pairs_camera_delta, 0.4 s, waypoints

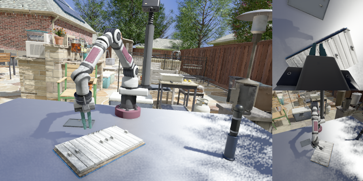R -220 161 763, -4 87 49, 96 -11 26, 11. Camera 396, 7 -97 -21

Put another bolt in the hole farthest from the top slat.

position x=-16 y=-20 z=+30 rotation rx=-2.5 ry=-15.8 rz=-20.7
